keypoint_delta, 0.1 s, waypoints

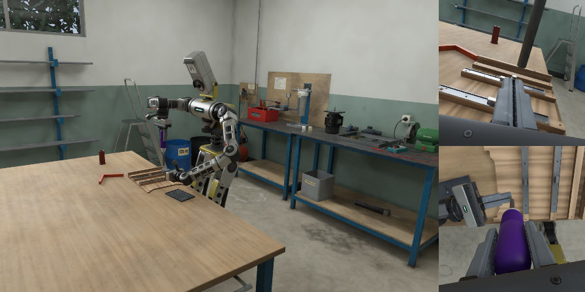R -319 419 1771, 0 100 0, -72 0 70, 34. L -313 612 1761, -71 3 71, 71 0 71, 2. Base. Camera 708, 1 25 97, 100 -3 0

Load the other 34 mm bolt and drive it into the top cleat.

R499508495492499506507499493 L500500500497500497503500503 B500500500
